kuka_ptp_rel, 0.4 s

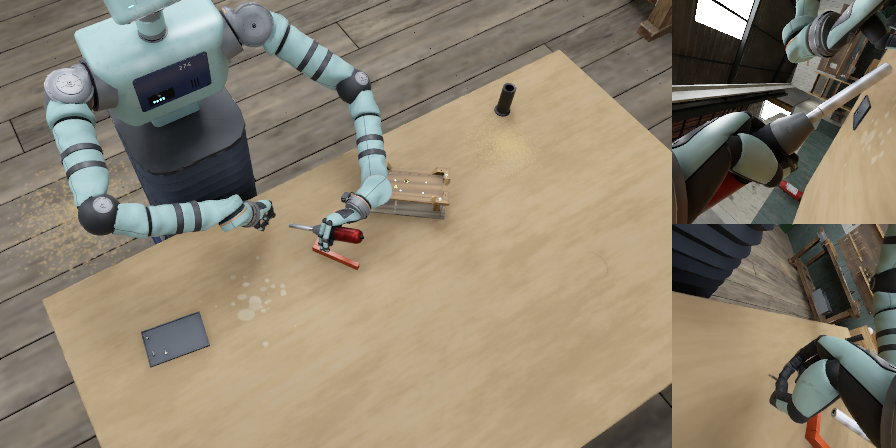R joints 84 31 -91 91 116 -43 -49, 417 65 42, 17 9 -98, -50 87 0, 0, tips 15 34 89, 16 45 91, 6 37 53. L joints 49 49 -49 70 -28 55 40, 590 137 118, 42 -69 -59, 2 66 -75, 0, tips 12 -35 102, 17 -39 103, 4 -34 101. Torso joints 221. Base. Camera 1260 -232 1492, -44 27 -86, 52 86 0

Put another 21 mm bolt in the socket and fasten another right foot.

R: PTP_REL {A1 0.17, A2 -0.54, A3 1.76, A4 -2.82, A5 1.77, A6 -1.60, A7 -2.70}
L: PTP_REL {A1 -0.47, A2 -3.06, A3 -0.48, A4 0.84, A5 -0.40, A6 0.24, A7 -2.05}
